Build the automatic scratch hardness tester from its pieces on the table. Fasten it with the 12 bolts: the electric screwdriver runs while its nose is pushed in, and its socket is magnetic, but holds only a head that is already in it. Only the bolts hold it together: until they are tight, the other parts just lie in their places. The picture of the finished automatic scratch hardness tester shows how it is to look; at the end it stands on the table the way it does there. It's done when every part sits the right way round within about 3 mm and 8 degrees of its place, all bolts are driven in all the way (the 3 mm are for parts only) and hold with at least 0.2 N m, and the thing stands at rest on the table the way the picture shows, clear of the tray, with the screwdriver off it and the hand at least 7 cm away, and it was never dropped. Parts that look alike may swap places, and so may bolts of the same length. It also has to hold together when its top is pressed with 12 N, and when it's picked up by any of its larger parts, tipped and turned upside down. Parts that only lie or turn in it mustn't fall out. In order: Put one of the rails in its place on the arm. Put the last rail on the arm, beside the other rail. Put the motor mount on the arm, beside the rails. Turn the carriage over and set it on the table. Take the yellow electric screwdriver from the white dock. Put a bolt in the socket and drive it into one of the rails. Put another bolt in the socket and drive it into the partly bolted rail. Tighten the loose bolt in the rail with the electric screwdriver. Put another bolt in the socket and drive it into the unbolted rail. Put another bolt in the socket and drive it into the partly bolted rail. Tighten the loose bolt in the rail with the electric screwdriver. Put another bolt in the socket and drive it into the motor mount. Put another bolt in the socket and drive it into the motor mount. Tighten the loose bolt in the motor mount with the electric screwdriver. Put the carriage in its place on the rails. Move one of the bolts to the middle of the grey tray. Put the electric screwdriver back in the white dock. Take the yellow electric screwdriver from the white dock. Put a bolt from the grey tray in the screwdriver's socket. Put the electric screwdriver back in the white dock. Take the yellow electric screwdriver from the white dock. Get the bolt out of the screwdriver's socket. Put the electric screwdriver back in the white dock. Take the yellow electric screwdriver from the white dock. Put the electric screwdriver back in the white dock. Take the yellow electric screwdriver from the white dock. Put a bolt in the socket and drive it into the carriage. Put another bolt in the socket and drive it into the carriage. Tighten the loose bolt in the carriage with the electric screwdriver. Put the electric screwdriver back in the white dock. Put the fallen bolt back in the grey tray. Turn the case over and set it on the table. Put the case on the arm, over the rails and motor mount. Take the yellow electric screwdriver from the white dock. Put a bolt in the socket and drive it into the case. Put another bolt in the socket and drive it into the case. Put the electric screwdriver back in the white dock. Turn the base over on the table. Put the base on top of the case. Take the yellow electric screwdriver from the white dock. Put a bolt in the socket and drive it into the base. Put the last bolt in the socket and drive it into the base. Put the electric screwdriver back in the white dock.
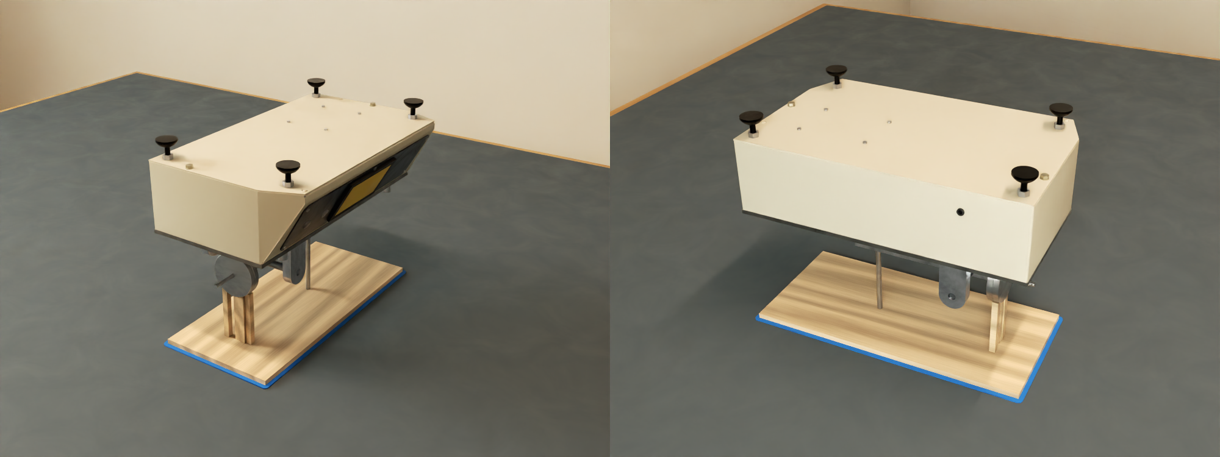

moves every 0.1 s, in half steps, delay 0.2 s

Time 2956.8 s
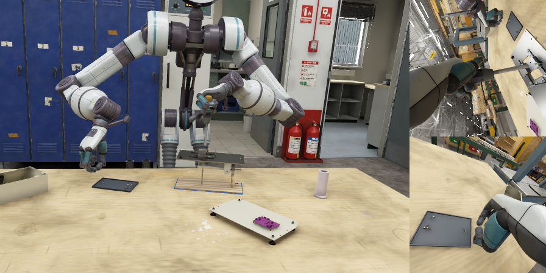C514 R401616577511599494453500412000t524546633i527571635m508554593e338558698 L508555579519540410596511525000t584382598i531457587m507454576e607569699

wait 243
R500500500500498500500t500497500i499503500 L500496502
R502502500500490500500 L500490502
R504506499500480500500 L500478502
R507510497500466500500i500501500 L498464500
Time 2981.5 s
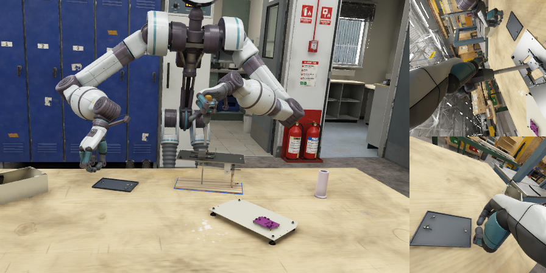C514 R401616577511599494455500411000t524544633i527572635m508554593e338557698 L508555579519540410596511525000t584382598i531457587m507454576e607569699

R511512496500456500500 L495454495502498500500
R513514494500448498500 L483452484502496500500
R514514491500442498500 L465456471502492500500
R512516490500440498500 L446464453502488500500
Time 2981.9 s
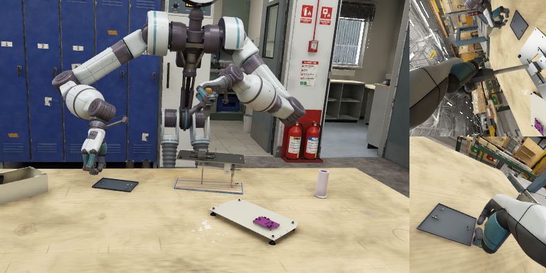C514 R403619577511599498479500402001t524543633i527574635m508554593e334552697 L507547578520540411596511526000t584382598i531457587m507454575e607567695

R512518490500442498500 L432470440502484500500
R510518492501452496500 L425472433500484500500
R507518493501464496500 L424474432500484500500
R505516497498476498500 L424472432500482500500
